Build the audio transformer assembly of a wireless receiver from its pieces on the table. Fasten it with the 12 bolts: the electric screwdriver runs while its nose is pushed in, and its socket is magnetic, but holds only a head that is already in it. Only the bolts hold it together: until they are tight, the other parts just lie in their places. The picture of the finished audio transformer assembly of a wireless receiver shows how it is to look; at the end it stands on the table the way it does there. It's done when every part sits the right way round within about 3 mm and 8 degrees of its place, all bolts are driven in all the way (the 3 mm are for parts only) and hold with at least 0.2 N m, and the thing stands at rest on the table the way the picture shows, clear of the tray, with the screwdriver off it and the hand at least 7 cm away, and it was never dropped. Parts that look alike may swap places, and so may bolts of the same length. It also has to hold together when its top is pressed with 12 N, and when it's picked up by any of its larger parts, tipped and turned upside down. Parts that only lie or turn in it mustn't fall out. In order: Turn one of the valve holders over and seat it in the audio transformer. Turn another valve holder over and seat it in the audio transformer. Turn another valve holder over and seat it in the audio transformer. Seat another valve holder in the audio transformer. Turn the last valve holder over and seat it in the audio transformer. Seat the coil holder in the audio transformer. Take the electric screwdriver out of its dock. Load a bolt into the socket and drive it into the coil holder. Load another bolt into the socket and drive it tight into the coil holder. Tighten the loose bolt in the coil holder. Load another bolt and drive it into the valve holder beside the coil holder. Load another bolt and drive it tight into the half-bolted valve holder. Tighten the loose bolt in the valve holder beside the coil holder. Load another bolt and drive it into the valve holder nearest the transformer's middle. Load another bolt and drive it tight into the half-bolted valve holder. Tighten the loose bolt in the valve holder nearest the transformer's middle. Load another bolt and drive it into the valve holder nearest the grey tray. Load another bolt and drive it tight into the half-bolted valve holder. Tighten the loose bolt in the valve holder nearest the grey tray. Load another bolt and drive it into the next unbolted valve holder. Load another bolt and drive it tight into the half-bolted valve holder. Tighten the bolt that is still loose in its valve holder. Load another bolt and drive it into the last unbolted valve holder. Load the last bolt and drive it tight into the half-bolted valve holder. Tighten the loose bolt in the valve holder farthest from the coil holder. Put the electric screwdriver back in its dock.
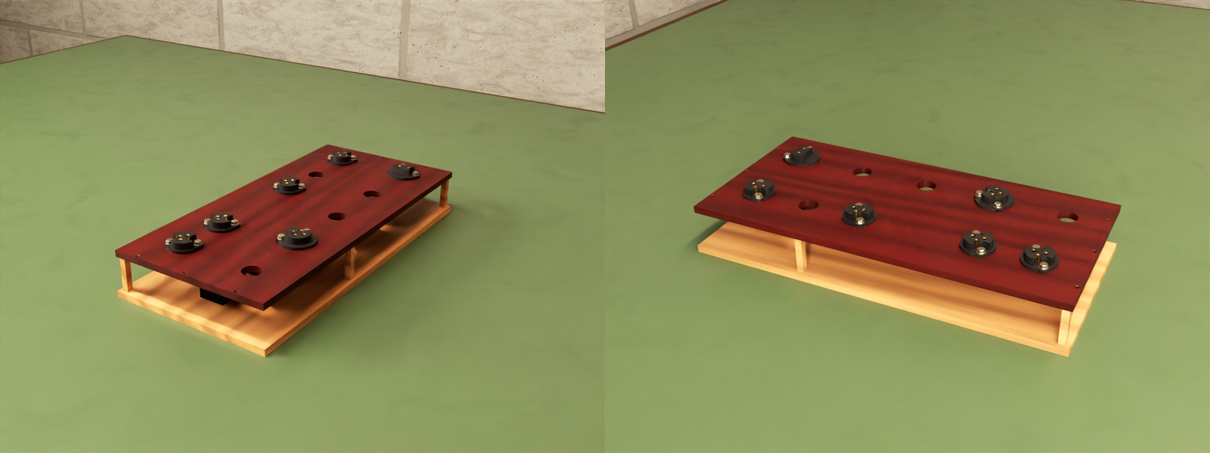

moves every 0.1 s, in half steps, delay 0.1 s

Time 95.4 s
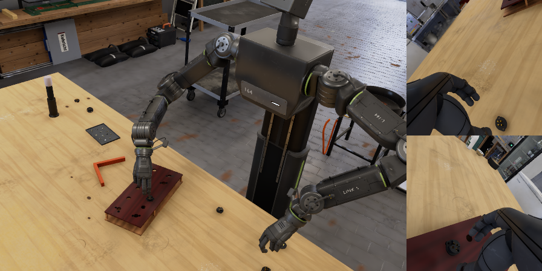C535 R466735501500600497507497400042t513512605i520567605m506566605r492534555l482533550e481683597 L569728437509599506593489536042t513488604i520433605m506433605r492466555l482467550e648639444

L507546487505536506500
L506546481499534512500e468508485
L506544477492528515500
L505540475487522518500e488526499
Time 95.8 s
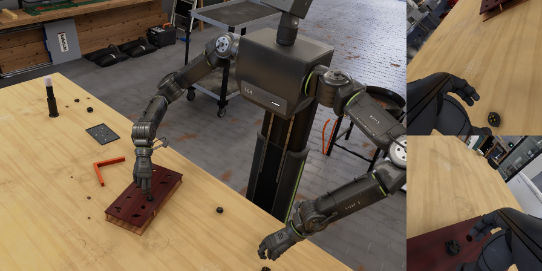C535 R466735501500600497507497400042t513512605i520567605m506566605r492534555l482533550e481683597 L570736435509599509598490515042t513488604i520433605m506433605r492466555l482467550e642639441

L503532476486516516500
L503524480487510514500
L503514487
hold
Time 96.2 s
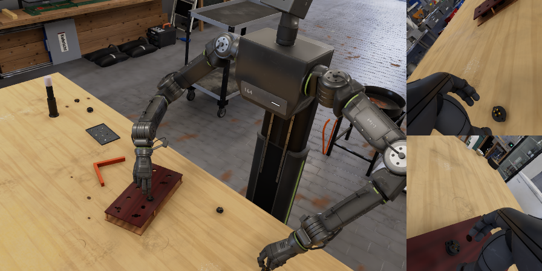C535 R466735501500600497507497400042t513512605i520567605m506566605r492534555l482533550e481683597 L570742431500600502600500504042t513488604i520433605m506433605r492466555l482467550e642644442

hold
L501498502498500501500
hold
hold
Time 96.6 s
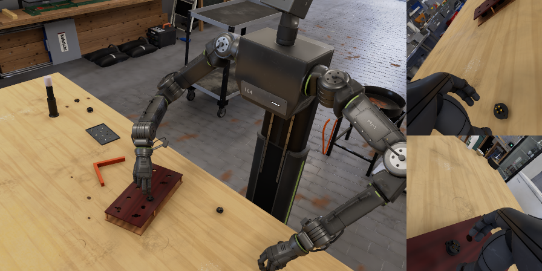C535 R466735501500600497507497400042t513512605i520567605m506566605r492534555l482533550e481683597 L570743430499600500600501504042t513488604i520433605m506433605r492466555l482467550e642645442

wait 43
L499500503
L499506507500504500500
L497514513500506500500
L494522519500510500500
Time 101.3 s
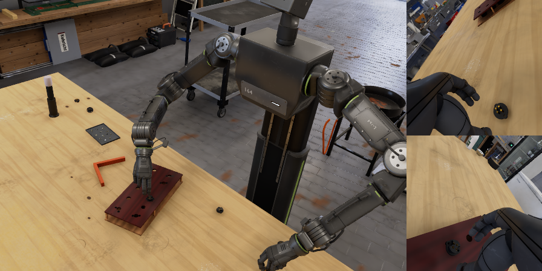C535 R466735501500600497507497400042t513512605i520567605m506566605r492534555l482533550e481683597 L570743430498600500600502504042t513488604i520433605m506433605r492466555l482467550e642645442

L491528522500514500500
L492530520500514500500
L495530516500510500500
L496526509498506501500
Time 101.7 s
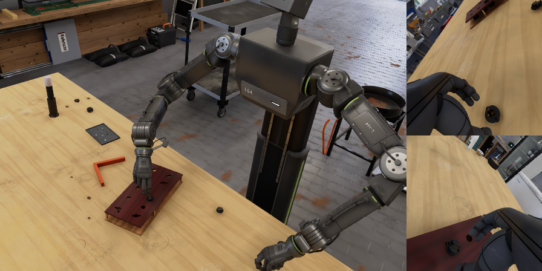C535 R466735501500600497507497400042t513512605i520567605m506566605r492534555l482533550e481683597 L569748433499600501600501496042t513488604i520433605m506433605r492466555l482467550e641650443

L498524505
L499520503
L499518503
L501512502500500500500
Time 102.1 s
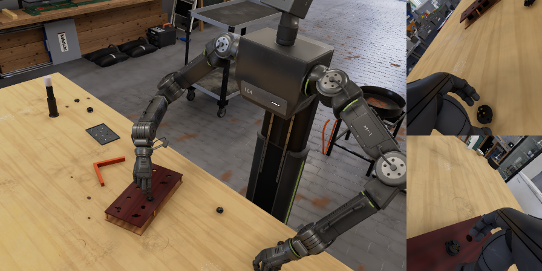C535 R466735501500600497507497400042t513512605i520567605m506566605r492534555l482533550e481683597 L568753434498600500600502493042t513488604i520433605m506433605r492466555l482467550e640654444

L501508502
hold
hold
hold
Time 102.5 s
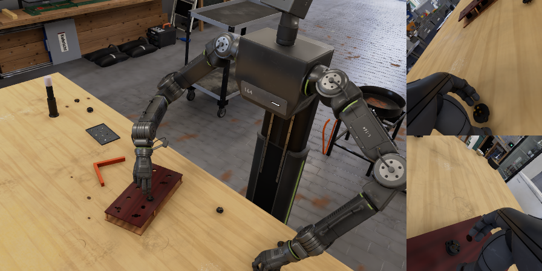C535 R466735501500600497507497400042t513512605i520567605m506566605r492534555l482533550e481683597 L568754434498600500600502493042t513488604i520433605m506433605r492466555l482467550e640656445

Lt500495500i500504500m500505500
Li500505500
Lt500495500i500505500m500506500
Lt500496500i500505500m500506500
Lt500496500i500505500m500506500
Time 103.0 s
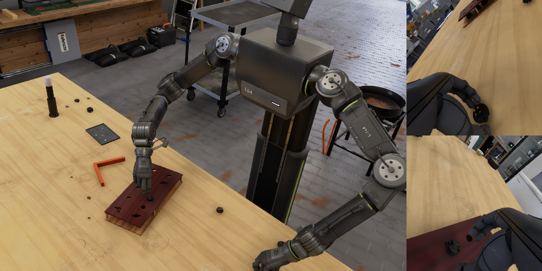C535 R466735501500600497507497400042t513512605i520567605m506566605r492534555l482533550e481683597 L568755434498600500600502493033t513483604i520438605m506438605r492466555l482467550e640656445

Li500505500m500506500
Lt500496500i500505500m500506500
Lt500496500i500505500m500506500
Lt500501500i500500499m500504500
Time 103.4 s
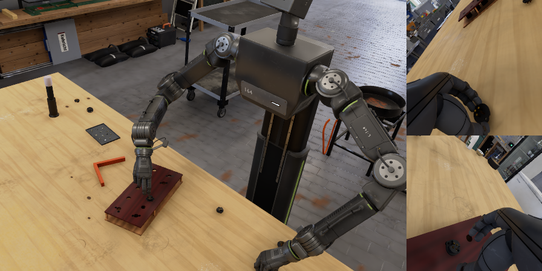C535 R466735501500600497507497400042t513512605i520567605m506566605r492534555l482533550e481683597 L568754434498600500600502493024t513480605i520443605m506445606r492466555l482467550e640656445

Lt500495499i500502499m500501499l501500499
Lt501490498i499504499m499502498r500500498l501500498
Lt501486497i499506499m499504498
Lt501488497r500500497l500500498
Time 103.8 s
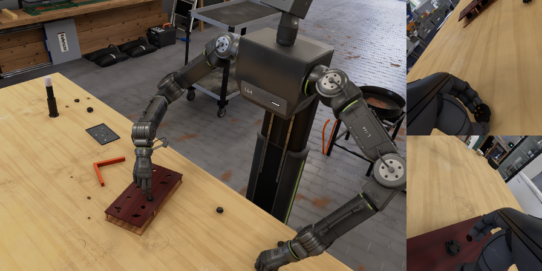C535 R466735501500600497507497400042t513512605i520567605m506566605r492534555l482533550e481683597 L568754434498600500600502493021t513479604i520444605m506447605r492466555l482467549e640656445

Lt501488497i499509498m500506498l500500498
Lm500505498r500500498
Lr500500498l500500498
Lr500500498
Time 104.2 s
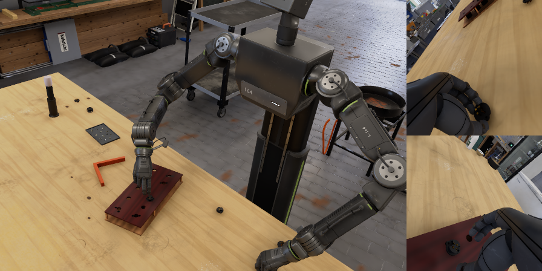C535 R466735501500600497507497400042t513512605i520567605m506566605r492534555l482533550e481683597 L568755434498600500600502493019t513478604i520444606m505449605r492466552l482467547e640656445

Lr500500498l500499498
Lr500500498
Lr500500498l500499498
Lm500503499r500499498
Ll500499498
hold
Lt500489497r500499499
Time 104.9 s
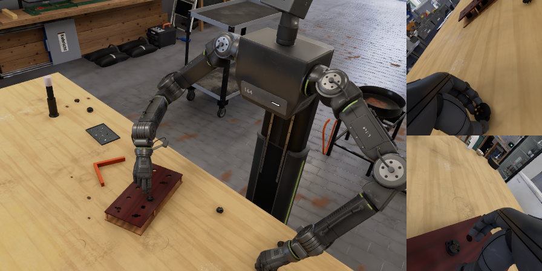C535 R466735501500600497507497400042t513512605i520567605m506566605r492534555l482533550e481683597 L568754434498600500600502493019t513478604i520444606m505449605r492466548l482465544e640656445

hold
hold
Lt501489497r499499499
Lt502491498i499507498m500503499
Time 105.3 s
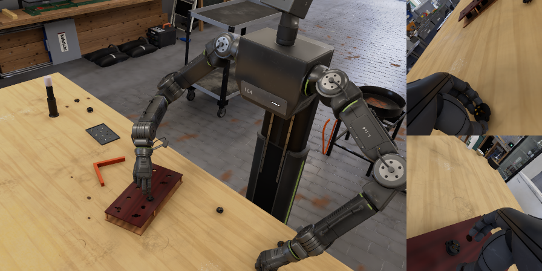C535 R466735501500600497507497400042t513512605i520567605m506566605r492534555l482533550e481683597 L568755434498600500600502493019t512478604i520444606m505449605r492465547l482465543e640656445

L502496499t502492498i499506498m500502499
L502492499t501493499r500499500
L502488499t501493499i499505499m501501500r500500501l500500501
L501484502t501494499l500501501
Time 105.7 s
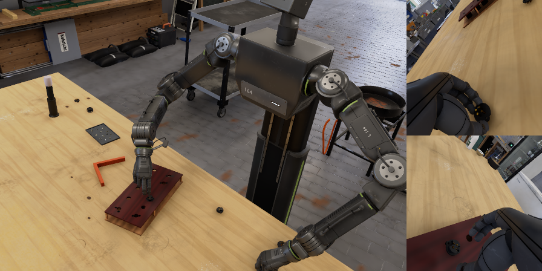C535 R466735501500600497507497400042t513512605i520567605m506566605r492534555l482533550e481683597 L568754434498600500600502493020t513478604i520444605m505449605r491464547l482465543e640656445

L501478502r500500502
L503474501r500500501l501501501
L503472501r500500501
L502476504t501494499r500501501l501500501
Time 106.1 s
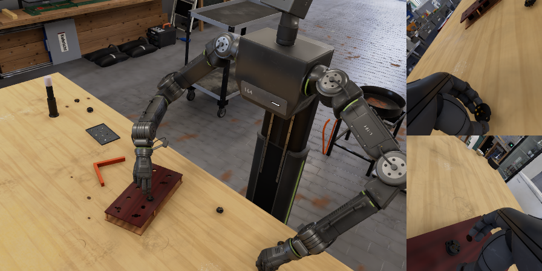C535 R466735501500600497507497400042t513512605i520567605m506566605r492534555l482533550e481683597 L568752434498600500600502494020t513479605i520444606m506448606r491464548l481465544e641653444

L501484502l500500501
hold
Lm500501500r500500501
hold
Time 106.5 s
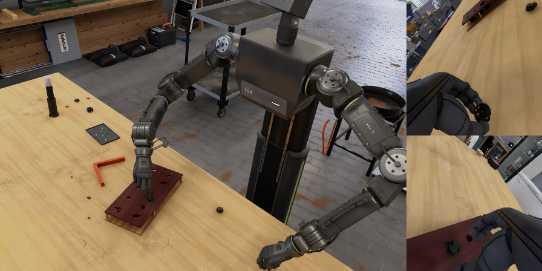C535 R466735501500600497507497400042t513512605i520567605m506566605r492534555l482533550e481683597 L569748434498600500600502494021t513479605i520444606m506448606r491465549l482466545e642651444

Lt501494499
hold
hold
Ll501500501
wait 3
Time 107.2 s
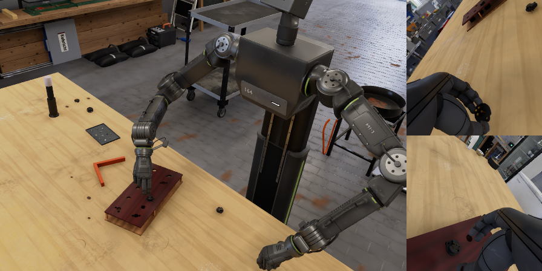C535 R466735501500600497507497400042t513512605i520567605m506566605r492534555l482533550e481683597 L569748434498600500600502493021t513479605i520444606m506448606r491465550l482466546e642651444

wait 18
Lm500501499
hold
hold
hold
hold
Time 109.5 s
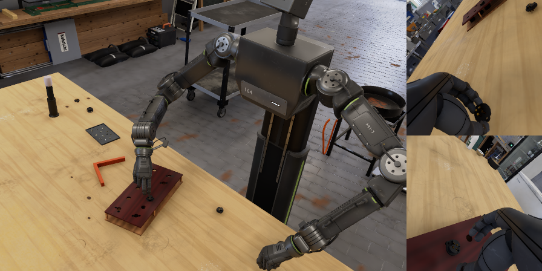C535 R466735501500600497507497400042t513512605i520567605m506566605r492534555l482533550e481683597 L569748434498600500600502493021t513479605i520444606m506448605r491465550l482466546e642651444

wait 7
R503496501501502497500 L496498505499500503500
R503494501502504495500 L488496506500498504500
R504492500502508490500 L475492513498498510500
R506490499503510485500 L464488518498496514500
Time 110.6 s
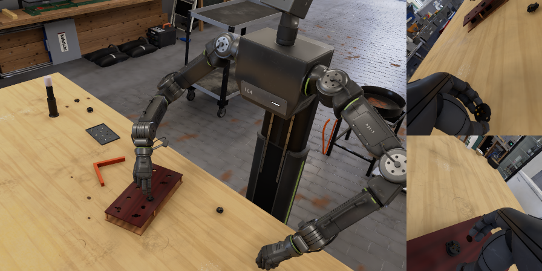C535 R466734501502600497506497400042t513512605i520567605m506566605r492534555l482533550e481683597 L568748434497600500600503494021t513479605i520444606m506448605r491465550l482466546e641651444

R507488501506514477500 L451484527498494521500
R511482503507518470500 L439480534498492526500
R511480503507520465500 L429476537497490529500
R513478503508522462500 L424474537499490532500e485530506
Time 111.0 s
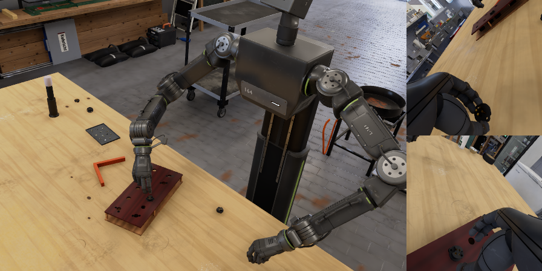C535 R468732501516599500497500400042t513512605i520567605m506566605r492534555l482533550e481683596 L558745438485599498599515497021t513479605i520444606m506448605r491465550l482466546e640653444

R513478503509522461500 L428474539499490534500e495546516
R513478503509524461500 L432474542501492533500
R513478503509524461500 L435474545504492534500e503556528
R513478503509524461500 L437472544506494533500
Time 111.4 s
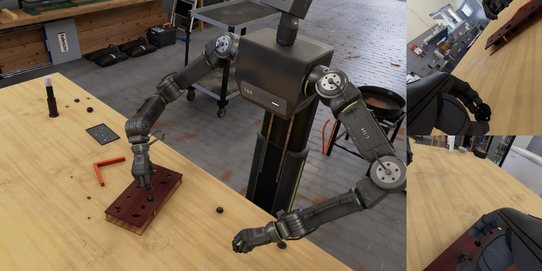C535 R471728502537593501484508402042t513512605i520567605m506566605r492534555l482533550e480683595 L545741444467594497594533502021t513479605i520444606m506448605r491465550l482466546e638658445

R511480503509522461500 L441472542508494534500
R511478503508522462500 L443472538510496533500
R513480503508522462500 L446472539511496535500
R513480504509524461500 L446472539511496535500
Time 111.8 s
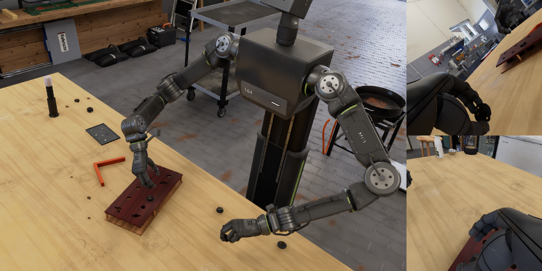C535 R473725502557582499474517405042t513512605i520567605m506566605r492534555l482533550e480683594 L535737451450586500586550508021t513479605i520444606m506448605r491465550l482466546e637666449

R513480504509524461500 L449470540511498535500
R515480503509524461500 L452470538512498532500
R514480502508522462500 L456470541514500531500
R513480503508522462500 L460470541516500532500
